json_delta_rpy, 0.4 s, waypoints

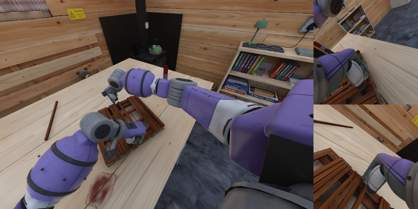R 700 -118 52, 0 0 -100, 97 24 0, 0, tips 21 44 80, 18 44 123, 6 44 75, -10 40 66. L 385 -115 50, 0 1 -100, 2 100 1, 0, tips 21 -44 80, 18 -46 124, 6 -44 75, -10 -40 66. Base. Head -37 45. Camera 166 -49 500, 56 -42 -71, -60 -80 0

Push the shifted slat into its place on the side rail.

{"right": {"position": {"x": 0.0, "y": -0.3, "z": -3.1}, "rotation": {"roll": -0.1, "pitch": 0.1, "yaw": 0.0}, "thumb": {"thumb_x": 0.3, "thumb_y": 0.5, "thumb_z": 0.4}, "index": {"index_x": -0.9, "index_y": 3.3, "index_z": 1.7}, "middle": {"middle_x": 0.1, "middle_y": -0.2, "middle_z": -0.2}}, "left": {"position": {"x": 0.3, "y": -0.2, "z": -0.5}, "thumb": {"thumb_x": 0.3, "thumb_y": -0.4, "thumb_z": -0.3}, "index": {"index_x": -0.1, "index_y": -2.0, "index_z": 1.0}, "middle": {"middle_x": 0.0, "middle_y": 0.5, "middle_z": -1.0}, "ring": {"ring_x": 0.0, "ring_y": -0.2, "ring_z": -0.2}}, "base": {"forward": 0.0, "left": 0.2, "turn_left": 0.0}}
